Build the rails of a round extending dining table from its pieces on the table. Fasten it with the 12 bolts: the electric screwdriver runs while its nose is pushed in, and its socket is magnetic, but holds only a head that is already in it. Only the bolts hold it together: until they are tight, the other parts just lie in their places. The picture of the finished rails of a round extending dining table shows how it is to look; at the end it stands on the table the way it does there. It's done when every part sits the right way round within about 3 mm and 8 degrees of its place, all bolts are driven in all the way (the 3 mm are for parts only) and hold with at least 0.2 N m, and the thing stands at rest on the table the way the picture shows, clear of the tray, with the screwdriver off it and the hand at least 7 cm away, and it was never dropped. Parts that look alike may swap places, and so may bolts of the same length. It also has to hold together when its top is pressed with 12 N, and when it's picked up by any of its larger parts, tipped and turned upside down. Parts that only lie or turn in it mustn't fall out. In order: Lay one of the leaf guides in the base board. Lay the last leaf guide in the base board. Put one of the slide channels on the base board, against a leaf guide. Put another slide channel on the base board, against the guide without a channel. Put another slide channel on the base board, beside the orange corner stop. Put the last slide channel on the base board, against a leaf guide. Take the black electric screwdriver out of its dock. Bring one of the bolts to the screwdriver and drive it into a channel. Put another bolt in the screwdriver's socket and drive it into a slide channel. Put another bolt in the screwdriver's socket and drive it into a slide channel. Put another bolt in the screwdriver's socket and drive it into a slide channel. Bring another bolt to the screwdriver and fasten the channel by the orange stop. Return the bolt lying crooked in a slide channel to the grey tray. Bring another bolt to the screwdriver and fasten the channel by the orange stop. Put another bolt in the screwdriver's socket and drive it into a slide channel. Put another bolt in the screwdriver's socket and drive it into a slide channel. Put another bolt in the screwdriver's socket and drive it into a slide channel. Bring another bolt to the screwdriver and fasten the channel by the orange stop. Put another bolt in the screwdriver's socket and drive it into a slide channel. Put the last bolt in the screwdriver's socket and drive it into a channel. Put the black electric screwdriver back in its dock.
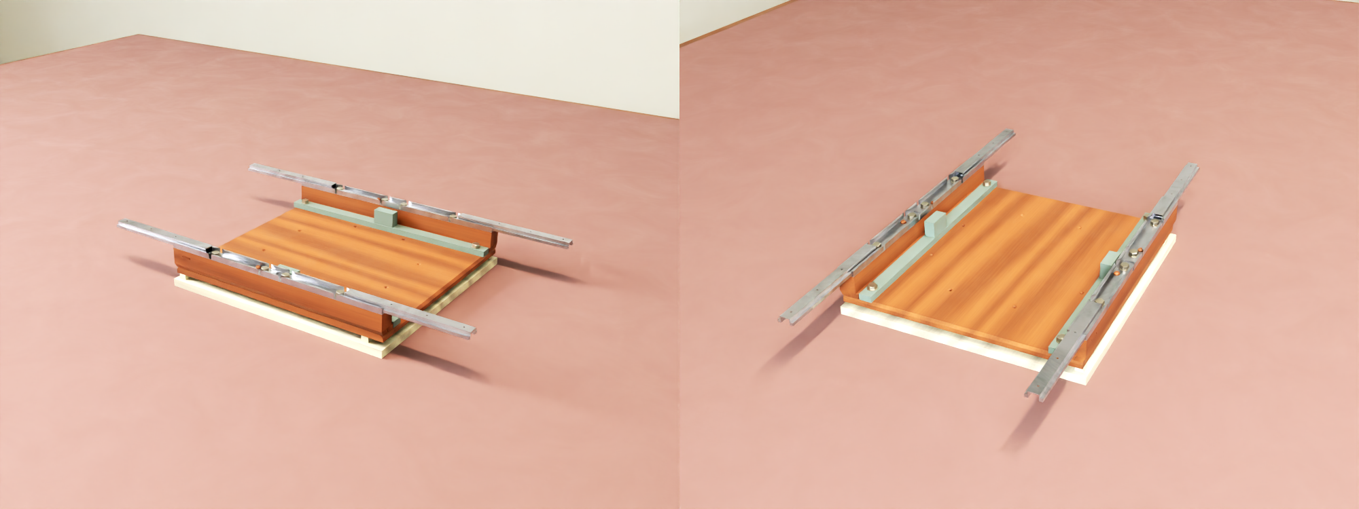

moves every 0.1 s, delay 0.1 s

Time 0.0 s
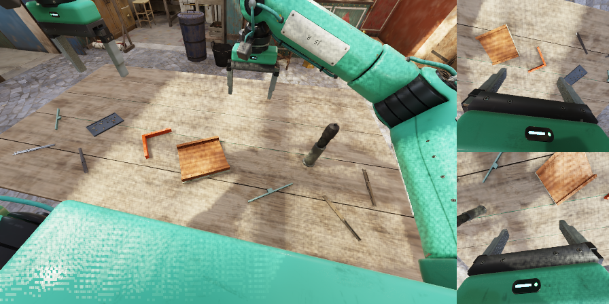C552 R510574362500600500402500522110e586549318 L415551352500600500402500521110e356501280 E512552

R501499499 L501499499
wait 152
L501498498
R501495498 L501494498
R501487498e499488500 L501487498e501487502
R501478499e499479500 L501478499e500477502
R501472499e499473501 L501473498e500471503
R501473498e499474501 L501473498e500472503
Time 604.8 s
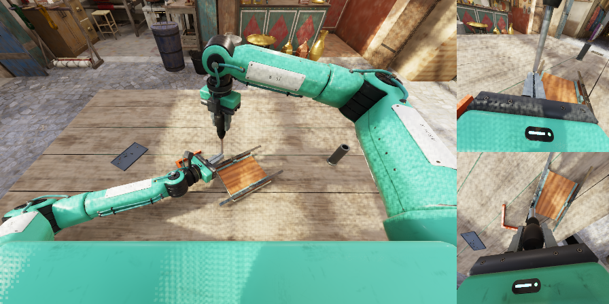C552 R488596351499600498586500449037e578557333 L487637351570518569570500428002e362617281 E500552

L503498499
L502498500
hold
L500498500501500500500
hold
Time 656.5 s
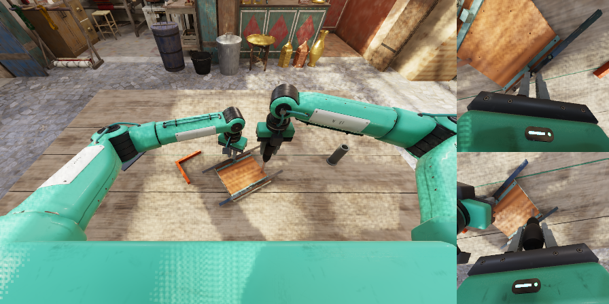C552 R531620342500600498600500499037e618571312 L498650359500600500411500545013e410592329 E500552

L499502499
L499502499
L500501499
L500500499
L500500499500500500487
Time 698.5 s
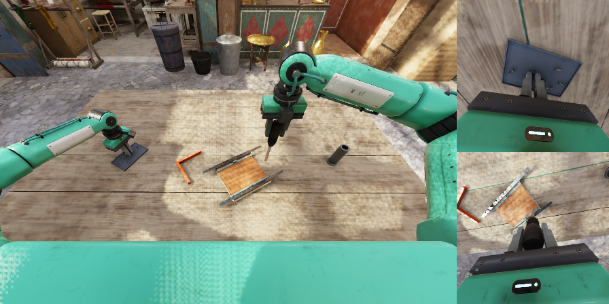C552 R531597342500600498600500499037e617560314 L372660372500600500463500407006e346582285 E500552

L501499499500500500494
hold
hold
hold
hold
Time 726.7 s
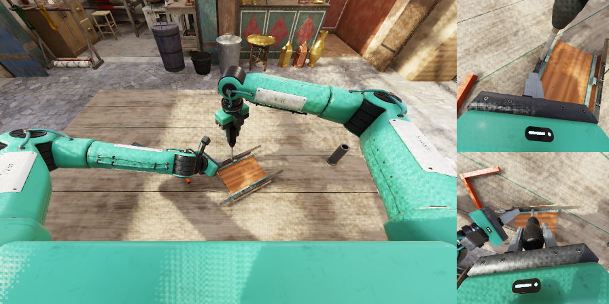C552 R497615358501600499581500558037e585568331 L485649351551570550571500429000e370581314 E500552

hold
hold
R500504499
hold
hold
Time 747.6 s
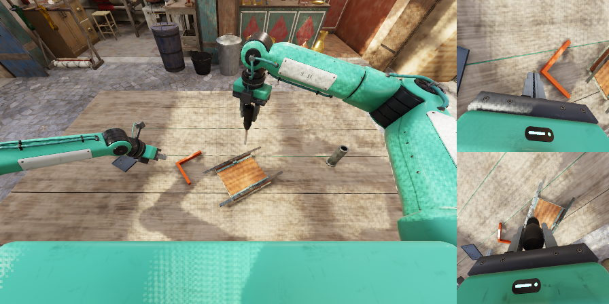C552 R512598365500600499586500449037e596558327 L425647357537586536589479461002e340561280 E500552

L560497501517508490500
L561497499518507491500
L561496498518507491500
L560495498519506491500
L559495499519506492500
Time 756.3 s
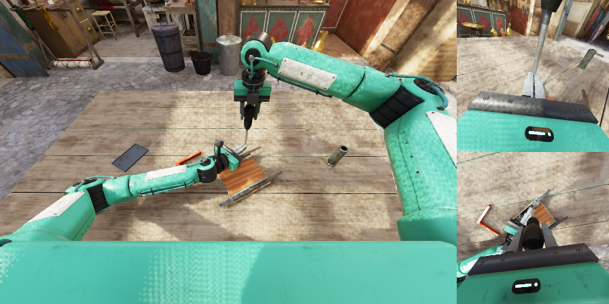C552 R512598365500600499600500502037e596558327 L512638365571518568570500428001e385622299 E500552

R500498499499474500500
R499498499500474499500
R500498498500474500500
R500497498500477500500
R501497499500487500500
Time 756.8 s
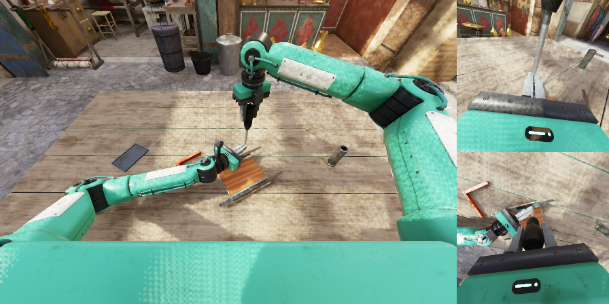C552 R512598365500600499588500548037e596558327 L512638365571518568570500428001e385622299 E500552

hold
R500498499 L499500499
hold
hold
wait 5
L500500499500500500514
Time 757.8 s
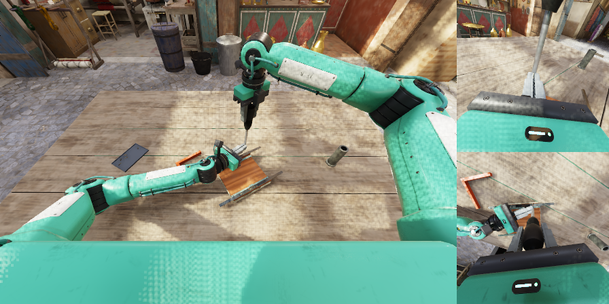C552 R512598365500600499582500557037e596558327 L512638365571518568570500428002e385622299 E500552

L500500499500500500509
hold
hold
hold
hold
L498498496
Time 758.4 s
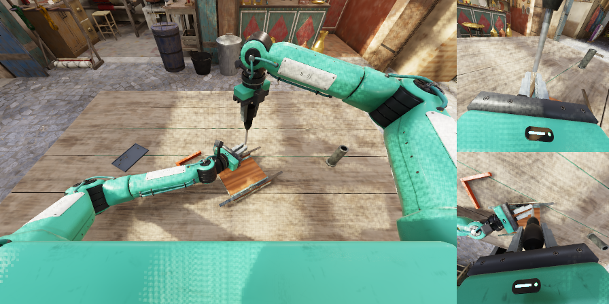C552 R512598365501600499582500557037e595558327 L512638365571518568570500428011e385622299 E500552

L492495490
L486496486497500503503
L485503487490500510500
R500501499 L487510493484500516493
R500509499 L491515498480500521500
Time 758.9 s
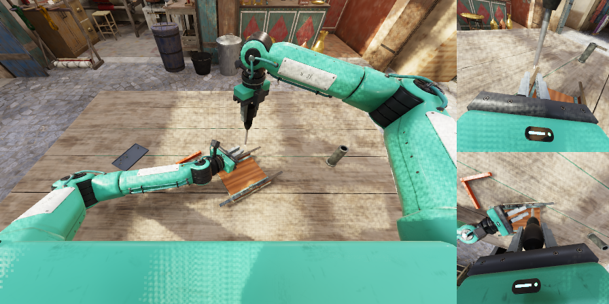C552 R512598365501600499582500557037e596558327 L506639360567535565570499428014e379610305 E500552

R500519499 L493517500478500523486
R499526499499499500500 L494517500480500521500
R499527499 L495517499484500516500
R499522499 L497517499491500509500
R500515499 L499516499
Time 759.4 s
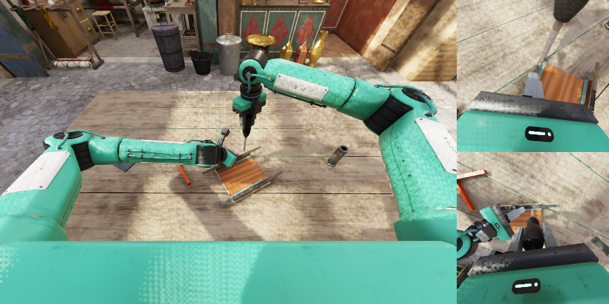C552 R511611365501600498581501558037e595565327 L503649360551570550570500428000e385589321 E500552

R500507499 L499513499
R499502498 L500508499
R499500499
L500504499
hold
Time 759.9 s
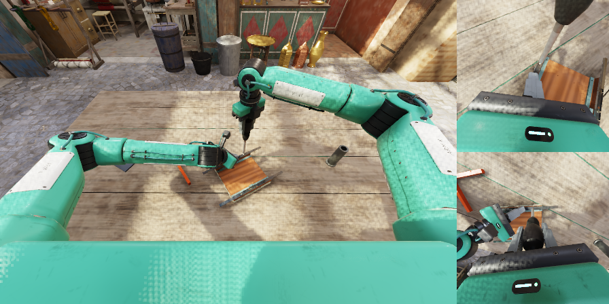C552 R512614365501600498581500558037e595566327 L503652361551570550570500428000e386591321 E500552

R500498499
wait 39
R500500499
R500503499500500499500
hold
hold
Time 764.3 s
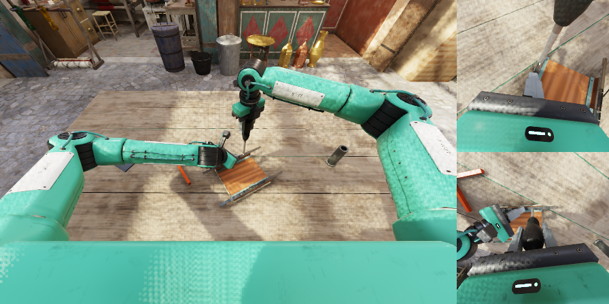C552 R511614365501600498581500558037e595566327 L503652361551570550570500428000e386591321 E500552

R500498499501500500500
R500500498
hold
R501500499
R501500499
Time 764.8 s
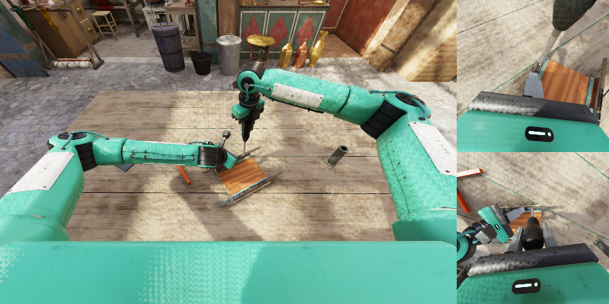C552 R511615365502600499581499558037e595567327 L503652361551570550570500428000e386591321 E500552

R502500499
R501500500
R501500501
hold
R499499500
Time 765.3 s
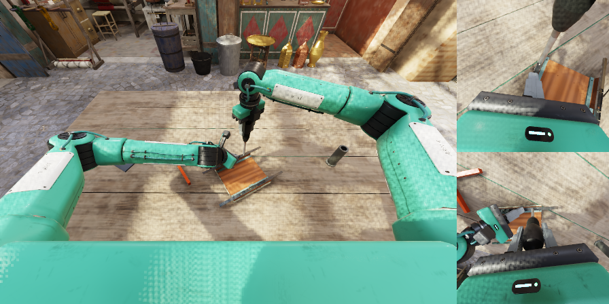C552 R512616365501600499581500558037e595567327 L503652361551570550570500428000e386591321 E500552

R499500500
R498500499
R499500498
R500500497
R501500497
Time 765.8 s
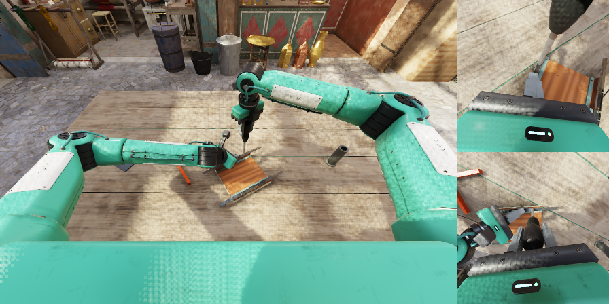C552 R511616365502600499581499558037e595567327 L503652361551570550570500428000e386591321 E500552

R502500498
R502500499
R502501500
hold
R500501500
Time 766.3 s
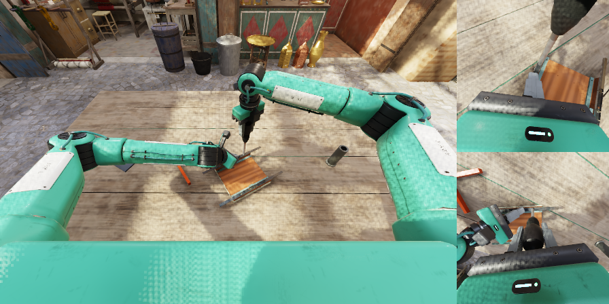C552 R512617365501600499581500558037e596568327 L503652361551570550570500428000e386591321 E500552

hold
hold
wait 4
R501502499
R500504499
R500505500
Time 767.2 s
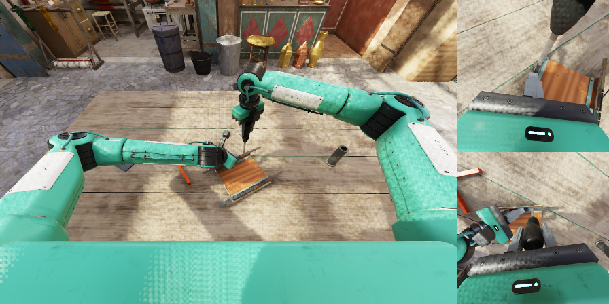C552 R511617365501600499581500558037e595568327 L503652361551570550570500428000e386591321 E500552

hold
hold
hold
R500503499
R500504499
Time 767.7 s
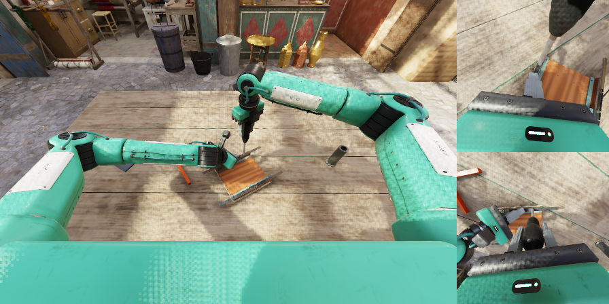C552 R511617365502600499581500558037e595568327 L503652361551570550570500428000e386591321 E500552

hold
hold
hold
R501504499
hold
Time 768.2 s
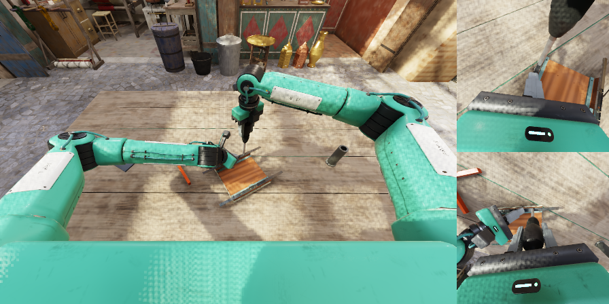C552 R511618365502600499581499558037e595568327 L503652361551570550570500428000e386591321 E500552

hold
hold
hold
R500504499
hold
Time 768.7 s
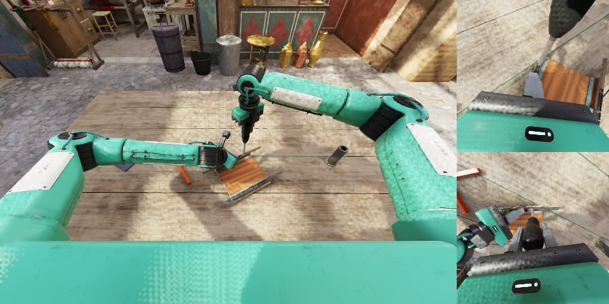C552 R511618365501600499581500558037e595568327 L503652361551570550570500428000e386591321 E500552

hold
hold
R501504500
hold
R501504499
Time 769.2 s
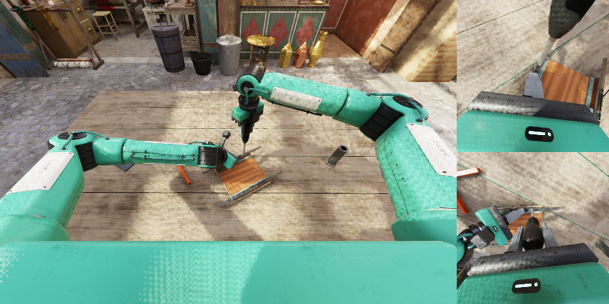C552 R511618365502600499581499558037e595568327 L503652361551570550570500428000e386591321 E500552

R500504499
hold
hold
hold
R501504499
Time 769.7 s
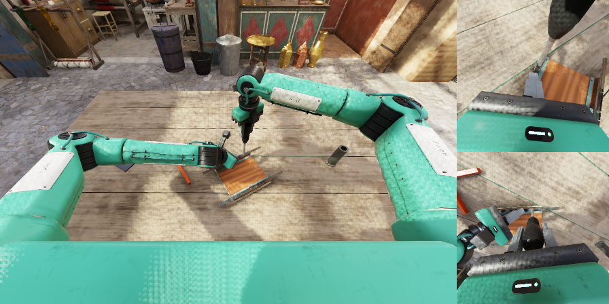C552 R511618365502600499581499558037e595568327 L503652361551570550570500428000e386591321 E500552

hold
hold
R500504499
hold
hold
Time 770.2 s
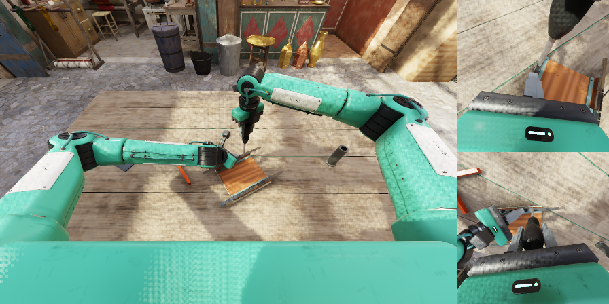C552 R511618365502600499581499558037e595569327 L503652361551570550570500428000e386591321 E500552

R501504500
hold
hold
R500504499
hold
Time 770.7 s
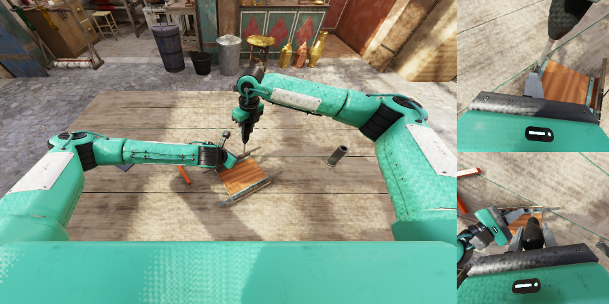C552 R511619365501600499581500558037e595569327 L503652361551570550570500428000e386591321 E500552

hold
hold
R500504499
hold
hold
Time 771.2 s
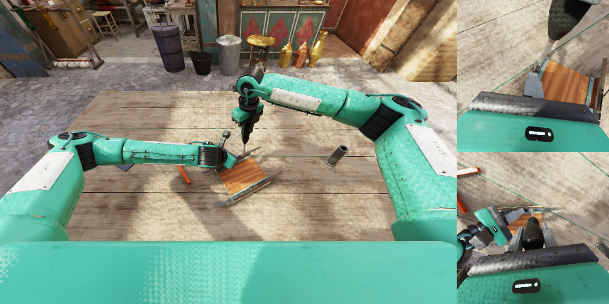C552 R511619365502600499581499558037e595569327 L503652361551570550570500428000e386591321 E500552

hold
hold
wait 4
Re497524498
hold
R501505500
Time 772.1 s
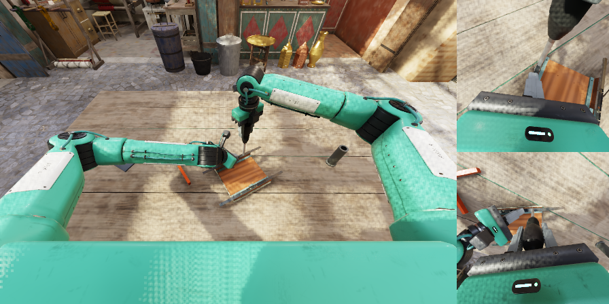C552 R511618365502600499581499558037e595571327 L503651361551570550570500428000e386590321 E500552

hold
hold
R500504499
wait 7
R500502499
R500499499
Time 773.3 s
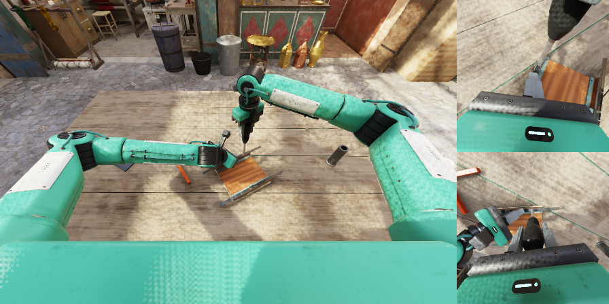C552 R511618365501600499581500558037e594574327 L503651361551570550570500428000e386590321 E500552

R500495499
R500493499
R500488499
R500478499
R500471499 L500500499
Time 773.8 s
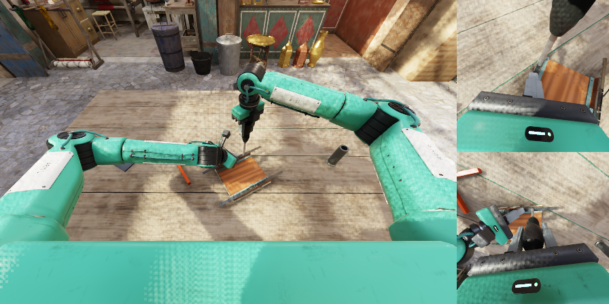C552 R511614365502600499581499558037e594571327 L503651361551570550570500428000e386590321 E500552

R500466499e500475503 L501491500
R501465499500500501500e501469502 L497481496500500500500
R501470499 L489472488
R500480498 L477471481499497499500
L466476477494493496500
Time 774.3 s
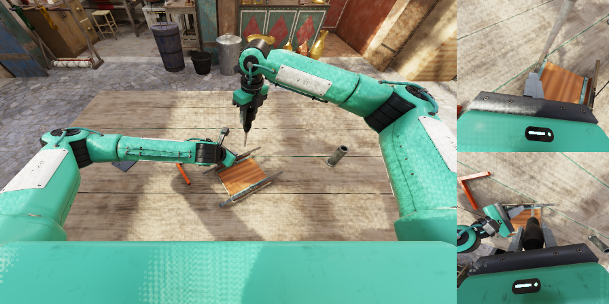C552 R512600365501600499581500558037e595561327 L500644358551570549570499429000e380586319 E500552

R499497500 L456483483487485492500
L447493493478474488500
L445501502473467486500
L445505506471463485500
L446506506472462486500
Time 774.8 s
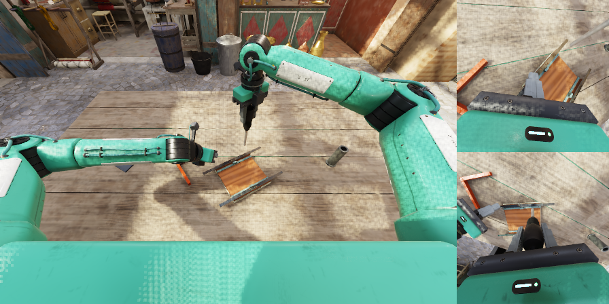C552 R512599365501600499581500558037e595561328 L478639353546577545587471461000e363583307 E500552

L446505506474461487500
L445505506475459488500
L446506506475458489500
L446506507476458490500
L447506508478457491500
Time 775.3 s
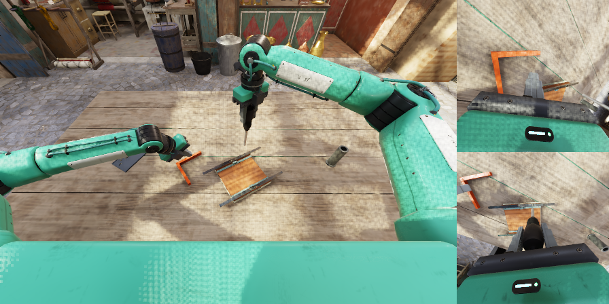C552 R512599365501600499581500558037e595561328 L446643358535587534570452553000e348580289 E500552

L446505507479456492500
L446505506480456493500
L446504506481455495500
L444505506482454496500
L444504505483454497500
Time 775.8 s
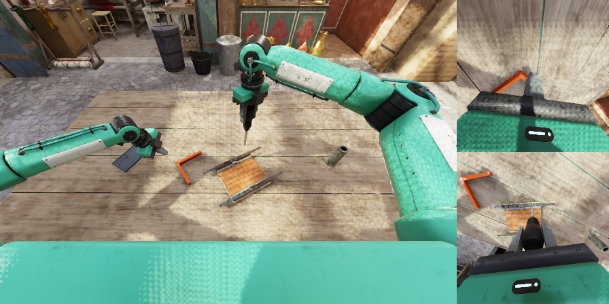C552 R512600365501600499581500558037e595561328 L420645362525594524507473596000e343578282 E500552

L445504505484454498500e495494494
L446503505486453499500
L447502506487452500500
L447503506488452501500
L447503506489452503500
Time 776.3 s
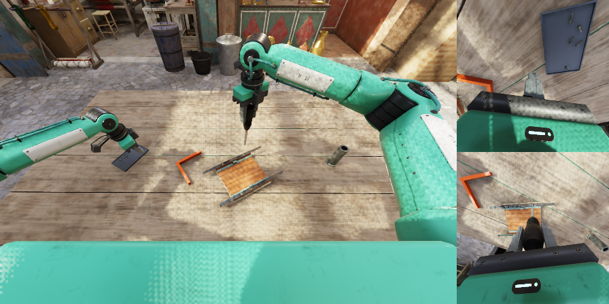C552 R512599365501600499581500558037e595561328 L391647365513598512429500571000e340575277 E500552

L448504505490453504500
L452506505492456504500e504500509
L462511504494465504500
L478515502497480503500
L492515500499492502500
